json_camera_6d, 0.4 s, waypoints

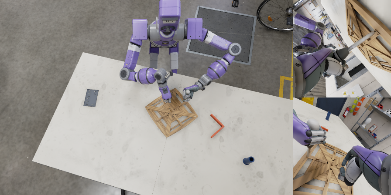R 148 8 1687, 4 40 92, 34 86 -39, 0, tips 18 36 106, 18 58 108, 7 44 74, -10 40 66. L 282 32 1651, -26 90 -33, 96 21 -18, 0, tips 35 -63 103, 20 -37 69, 5 -36 68, -9 -33 63. Base. Camera 1689, -3 -40 -92
{"right": {"position": [0.148, 0.008, 1.687], "rotation": [0.941, -0.321, 0.103, 0.335, 0.859, -0.387], "gripper": 0.000, "thumb": [0.018, 0.036, 0.106], "index": [0.018, 0.058, 0.108], "middle": [0.007, 0.044, 0.074], "ring": [-0.010, 0.040, 0.066]}, "left": {"position": [0.282, 0.032, 1.651], "rotation": [0.096, 0.370, 0.924, 0.960, 0.212, -0.185], "gripper": 0.000, "thumb": [0.035, -0.063, 0.103], "index": [0.020, -0.037, 0.069], "middle": [0.005, -0.036, 0.068], "ring": [-0.009, -0.033, 0.063]}, "base": [0.000, 0.000, 0.000]}

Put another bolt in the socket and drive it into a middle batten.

{"right": {"position": [0.148, 0.008, 1.687], "rotation": [0.941, -0.321, 0.103, 0.335, 0.859, -0.388], "gripper": 0.000, "thumb": [0.018, 0.037, 0.106], "index": [0.018, 0.058, 0.108], "middle": [0.006, 0.043, 0.074], "ring": [-0.010, 0.040, 0.066]}, "left": {"position": [0.282, 0.032, 1.651], "rotation": [0.097, 0.365, 0.926, 0.960, 0.212, -0.184], "gripper": 0.000, "thumb": [0.034, -0.064, 0.102], "index": [0.021, -0.046, 0.057], "middle": [0.006, -0.044, 0.060], "ring": [-0.010, -0.041, 0.054]}, "base": [0.000, 0.000, 0.000]}
